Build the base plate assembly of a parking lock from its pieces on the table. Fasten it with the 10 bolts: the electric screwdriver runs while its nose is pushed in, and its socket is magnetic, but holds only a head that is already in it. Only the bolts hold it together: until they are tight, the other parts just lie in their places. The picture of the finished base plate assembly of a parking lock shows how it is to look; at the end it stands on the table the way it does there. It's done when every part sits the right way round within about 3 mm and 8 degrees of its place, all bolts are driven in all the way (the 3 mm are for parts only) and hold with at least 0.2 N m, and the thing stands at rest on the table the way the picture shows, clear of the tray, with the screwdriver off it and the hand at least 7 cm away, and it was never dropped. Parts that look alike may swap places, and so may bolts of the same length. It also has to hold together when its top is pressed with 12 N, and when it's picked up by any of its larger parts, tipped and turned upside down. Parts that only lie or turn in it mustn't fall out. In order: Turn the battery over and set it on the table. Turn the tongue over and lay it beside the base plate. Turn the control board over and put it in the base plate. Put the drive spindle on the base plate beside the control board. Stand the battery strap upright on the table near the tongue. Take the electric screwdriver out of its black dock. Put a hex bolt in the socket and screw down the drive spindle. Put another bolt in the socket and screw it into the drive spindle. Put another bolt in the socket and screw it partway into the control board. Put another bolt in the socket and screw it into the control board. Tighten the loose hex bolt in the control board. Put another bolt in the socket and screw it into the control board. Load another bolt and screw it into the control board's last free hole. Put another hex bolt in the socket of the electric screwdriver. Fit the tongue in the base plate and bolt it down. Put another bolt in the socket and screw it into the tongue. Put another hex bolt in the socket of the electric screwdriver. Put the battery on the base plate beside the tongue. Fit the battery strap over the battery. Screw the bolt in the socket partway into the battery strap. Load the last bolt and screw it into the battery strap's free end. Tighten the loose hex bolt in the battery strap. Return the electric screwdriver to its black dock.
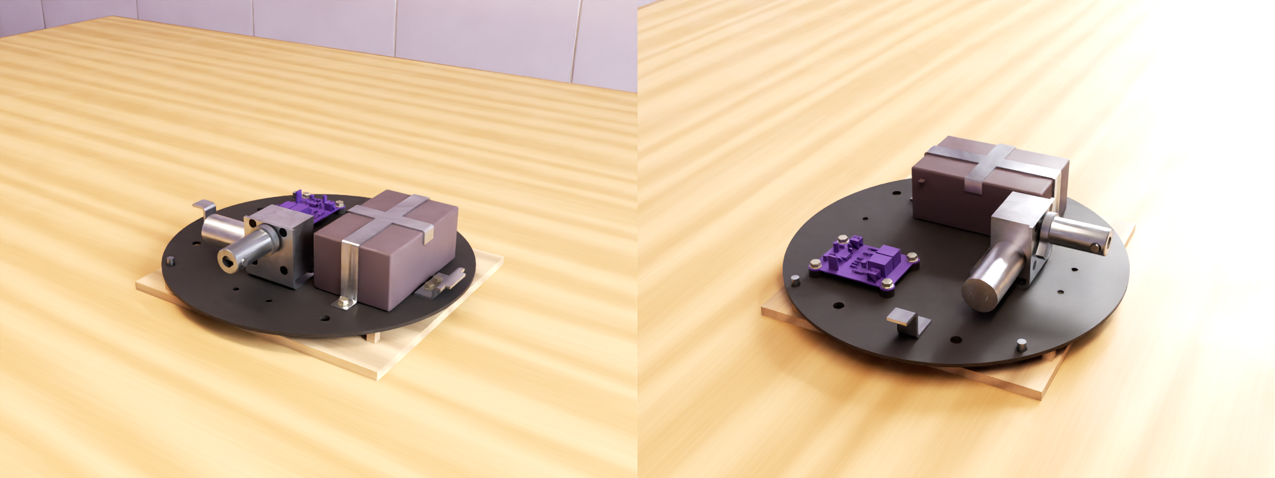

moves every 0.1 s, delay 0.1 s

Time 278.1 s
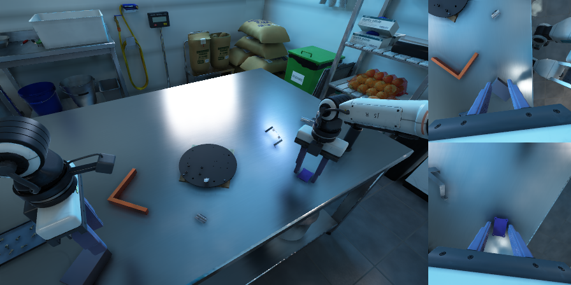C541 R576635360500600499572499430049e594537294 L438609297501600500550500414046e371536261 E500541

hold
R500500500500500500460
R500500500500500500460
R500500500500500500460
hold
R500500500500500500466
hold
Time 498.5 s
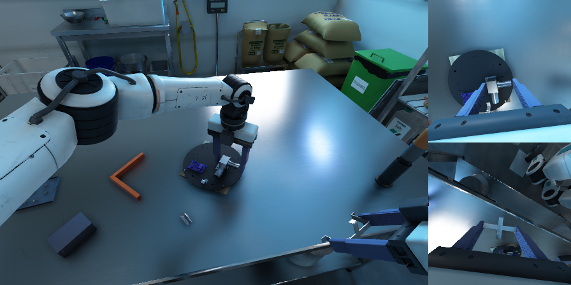C544 R568604293476590536415498448088e636537215 L512625354501600500590499455074e454538308 E507544

L500496500
hold
hold
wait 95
R499500500
R496501501498502501500 L500497500
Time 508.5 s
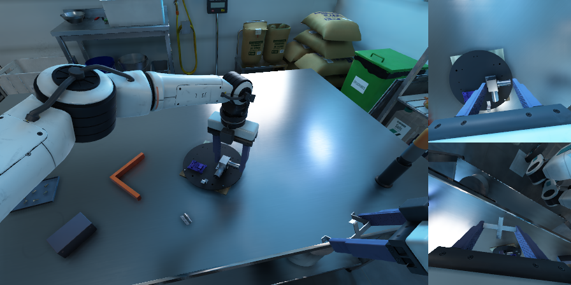C544 R568604293476590536415498448088e636537215 L511624354501600500590499455074e453537309 E507544

R492503502495506503500 L500493500
R485505505491510505500 L498488500
R478507507488514507500 L495484498500502500500
R473510508485518508500 L488483492500504500500
R470512508483521508500 L480485485500506500500e471480502
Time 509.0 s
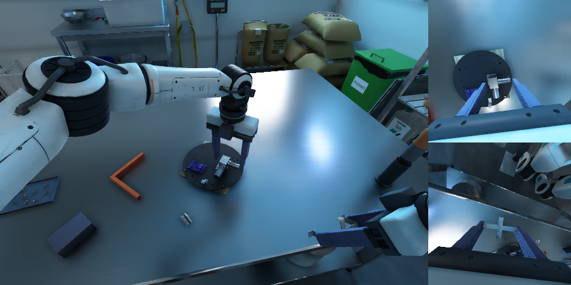C544 R561606295474592528408486462088e636537228 L511619354501600501589499454074e451533309 E507544

R468512509482522507500 L472489480500508500500
R468511510482522506500e482503549 L466492476500510500500
R468510509482522505500 L463495474499512500500
R468509508481523503500 L461498473499512501500
R469510507481523502500 L460499472499512501500
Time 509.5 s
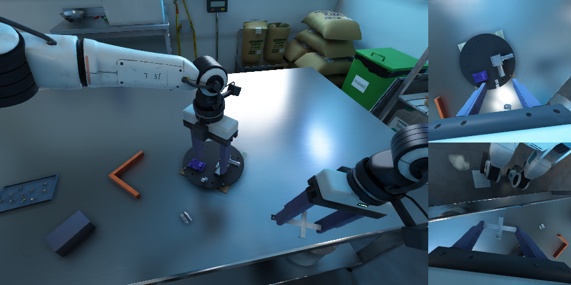C544 R544610300470595506405469511088e627538255 L495611342502600501580499440074e429522308 E507544

R469510508481522501500 L459499471499512501500e456491488
R469509509481522500500e471509533 L458497471499512500500
R469510509481521499500 L459496472499512500500
R471512506482520498500 L460498472499512501500e461496479
R475513505485518498500 L461497473499512501500
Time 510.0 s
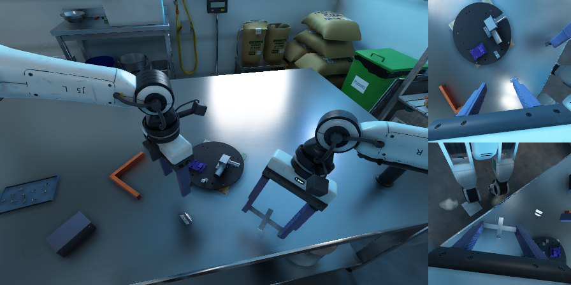C544 R527617305467593483421483559088e611544275 L473610326502600501564499423074e404519300 E507544

R482518502489513498500 L462497472499512501500
R489520502493508499500 L463496471499512501500
R495518501496504499500 L467495473499511501500
R499514500 L472495477499509501500
R500509500 L480497483499506501500
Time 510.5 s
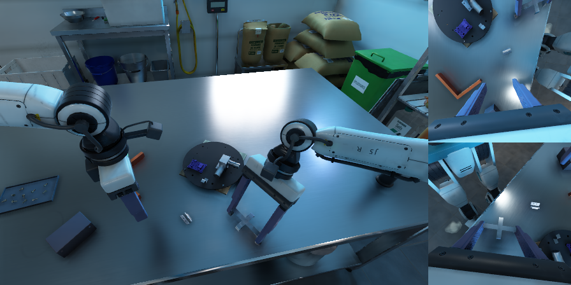C544 R518627306466589471436500577088e600550282 L453608310502600501545500411074e383520284 E507544

L488499489500503500500
L494500495
L498500499499501501500
hold
hold
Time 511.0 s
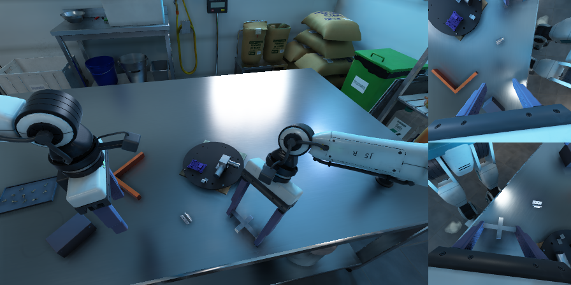C544 R518629306466590472436500577088e600551282 L446608305501600500539500408074e377522277 E507544

hold
hold
hold
R500501500500500500514
R500501500500500500511
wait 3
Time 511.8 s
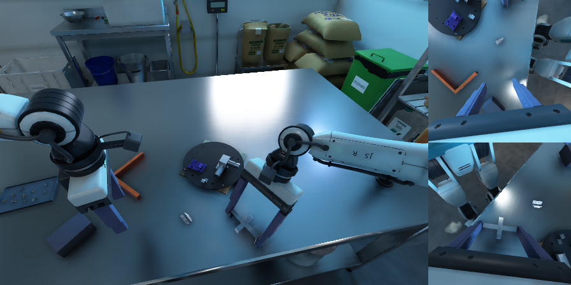C544 R518629306466590472436500577099e600551282 L446608305501600500539499408074e377522278 E507544

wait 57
E499500
E486495
E460486
E427475
E397465
E378459
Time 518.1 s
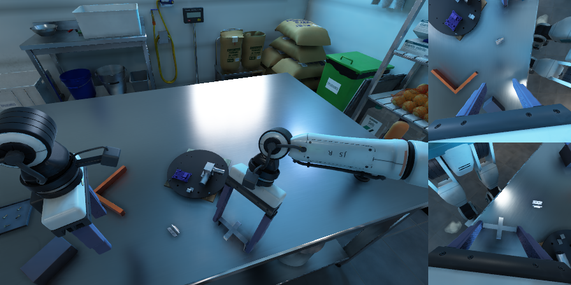C541 R507630307470590467425500566099e591552295 L436609296501600500552499414074e372523259 E499541

E374458
E386462
E414471
E449482
hold
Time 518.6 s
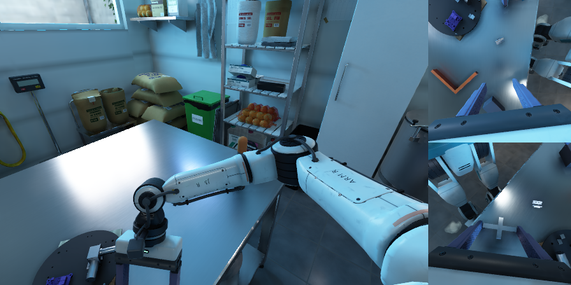C529 R460635295495590456400500510099e535557335 L409613244501600500592499461074e379528176 E463529

hold
hold
hold
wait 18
R500497500
R500493500
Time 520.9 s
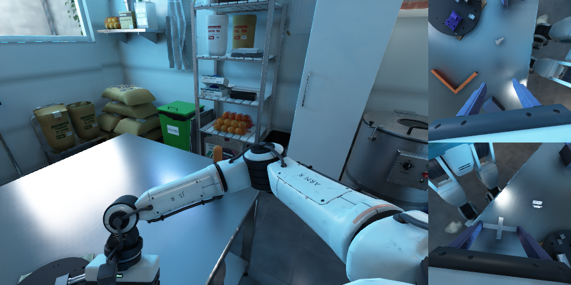C527 R454636291499590456400500501099e526558337 L408614236501600501595499469074e384528166 E458527

R501487500
R502481501500501500471
R503477507500503500500
R506477513501505499500
R511479521503509498500
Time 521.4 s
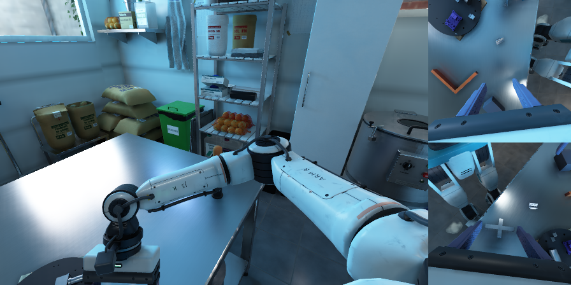C527 R455627292498590456400500504099e528554339 L408614236501600501595499469074e384528166 E458527

R515481529504513498500
R519482535504516498500
R522484539504518498500
R523485541504519498500
R523486541503519498500
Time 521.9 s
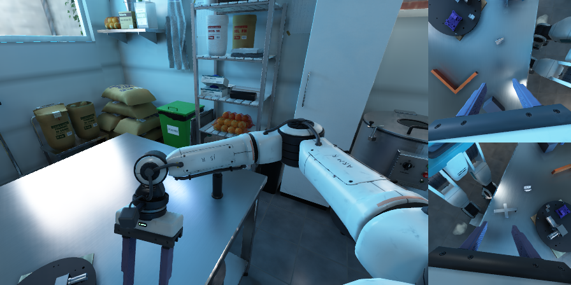C527 R464617309490593464405501530070e545546342 L408614236501600501595499469074e384528166 E458527

R522484540503519498500
R522482540503519499500
R522482540503519500500e531489494
R521484539502519500500
R520486539502519500500
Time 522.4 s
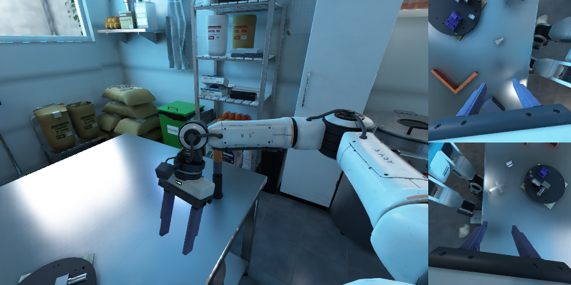C527 R477608332480595475423500563070e565541340 L408614236501600501595499469074e384528166 E458527

R521488539502520501500
R521486540502520502500
R522484541501519502500
R521483541500519502500
R521483540500519502500
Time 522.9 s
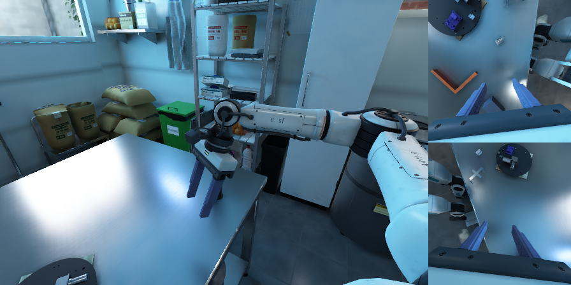C527 R488600354470595487452496588070e578540335 L408615236501600501595499469074e383529166 E458527

R521483540500519503500
R522484540500519504500
R523483540500519504500
R524483541500519504500
R523483541499519505500
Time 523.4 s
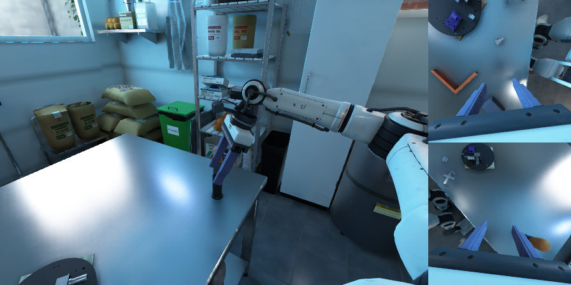C527 R500590377461592499487496599070e585539332 L408615236501600501595499469074e383529166 E458527

R521483540499519506500
R520486536499517505500
R518488531499514505500
R512490523499511504500
R507493514500507502500
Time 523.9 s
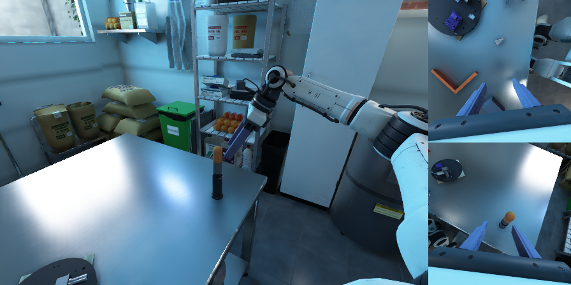C527 R512582398453588511521499598070e587539331 L408615236501600501595499469074e383529166 E458527

R503496507500503501500
R501499503500501500500
hold
hold
hold
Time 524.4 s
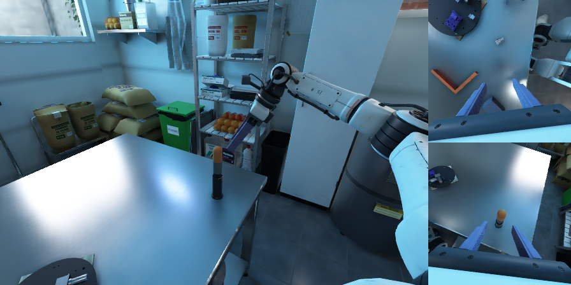C527 R514580402452587513527501596070e586538331 L408615236501600501595499469074e383529166 E458527

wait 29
R499501500
R497503501
R495507503e497497501
R492514505
R488519506
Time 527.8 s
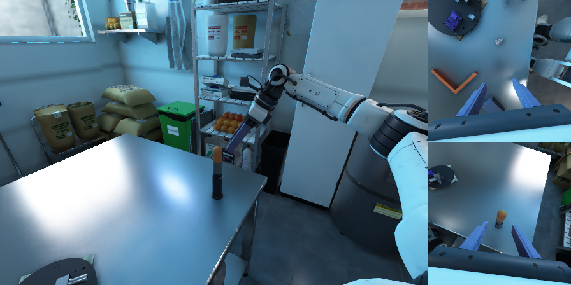C527 R512582403452587513527500596070e584538332 L408615236501600501595500469074e383529166 E458527

R487525506
R485527506
R484529506
R483529505
R484527505
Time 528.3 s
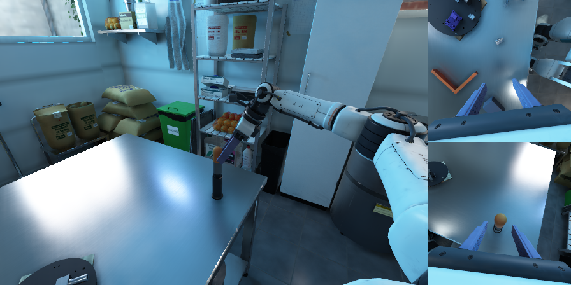C527 R504597406453587513527501596070e578541336 L408615236501600501595499469074e383529166 E458527

R486523504
R490519503
R494515502
R496509501
R498504501
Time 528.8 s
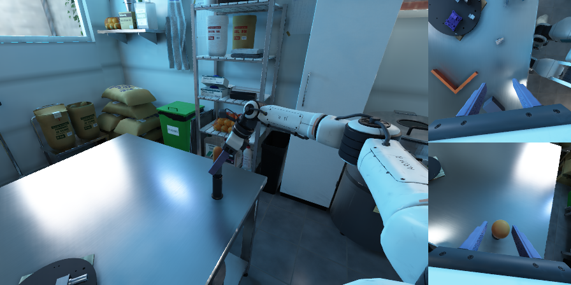C527 R498608407452587513527501596070e573544337 L408615236501600501595499469074e383529166 E458527

hold
hold
R500500500500500500460
R500500500500500500460
R500500500500500500460
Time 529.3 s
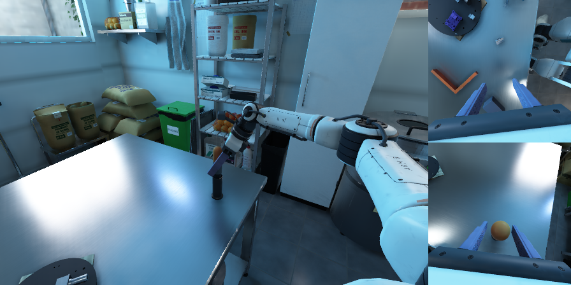C527 R498609408452587513527500596058e573545337 L408615236501600501595499469074e383529166 E458527

R500500500500500500460
R500500500500500500463
L500500500
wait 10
R501499501
R501496501
R501491501
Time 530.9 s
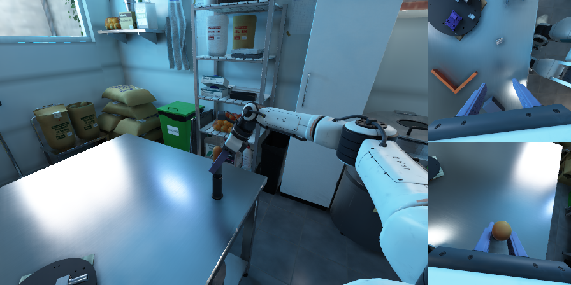C527 R497609407452587513527501596034e573545337 L408615236501600501595499469074e384529166 E458527

R500481501
R499473500
R498468499
R498466499
R499465499
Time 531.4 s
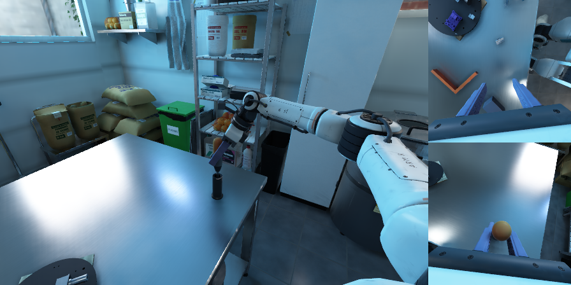C527 R497598407453587513527500596034e573541337 L408615236501600500595499469074e384529166 E458527

R501467499
R500471500
R500475500
R500482500
R500489500e499493499
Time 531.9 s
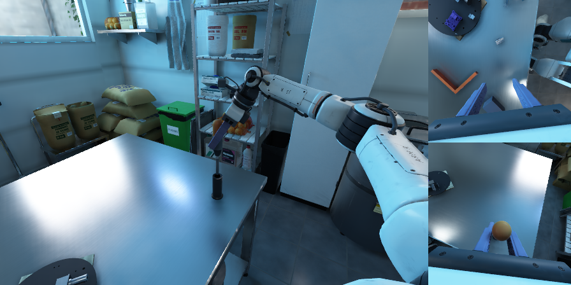C527 R497582407452587513527501596034e571536338 L408615236501600500595499469074e384529166 E458527

R500494500
hold
hold
hold
hold
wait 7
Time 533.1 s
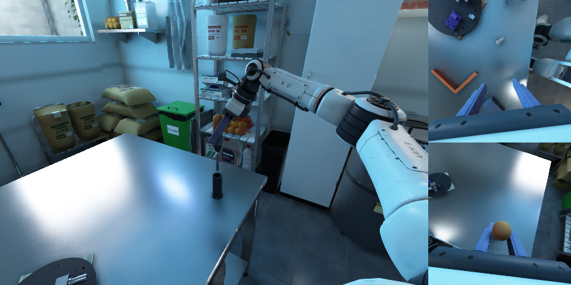C527 R497578407452587513527501596034e571534338 L408614236501600500595499469074e384528166 E458527

hold
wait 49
E501501
E513504
E537510
E569519
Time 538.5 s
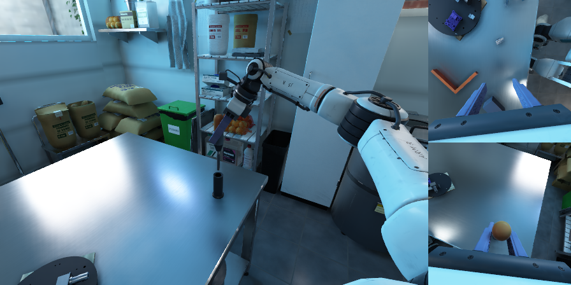C528 R503578407453587514530501595034e574534335 L408614239501600500594499466074e382528170 E460528

E600527
E625534
E642538
E649540
E645539
